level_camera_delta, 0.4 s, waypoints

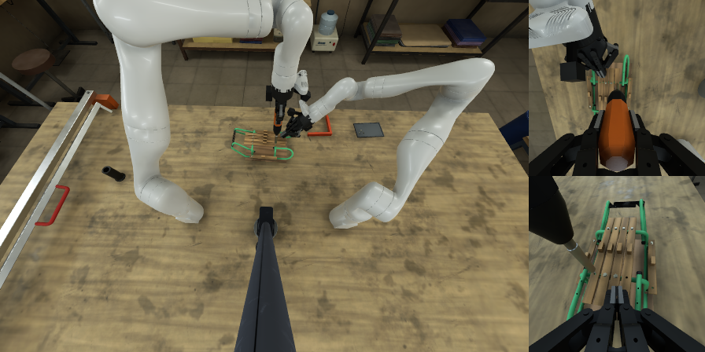R 102 701 537, -71 69 -15, -9 12 99, 1. L 56 529 492, -3 100 0, -3 0 -100, 33. Camera 803, 0 91 41, 100 0 0

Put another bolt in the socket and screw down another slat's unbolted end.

R501507499499500499505 L500501500500500500490
